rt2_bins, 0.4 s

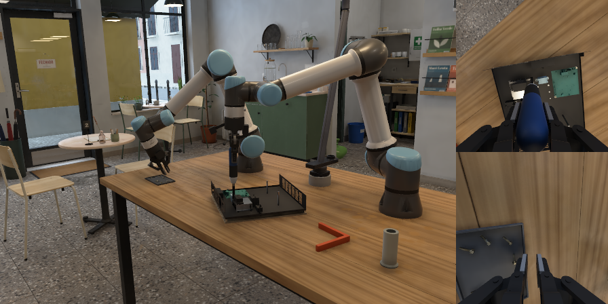R 465 -604 45, -42 5 -91, -90 10 42, 13. L 486 -27 216, 3 -2 -100, -61 -80 0, 32. Camera 1423 1109 567, -61 -76 -22, -78 63 -3

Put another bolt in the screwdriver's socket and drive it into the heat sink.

0 128 128 128 128 128 128 215 128 128 128 128 128 128 255
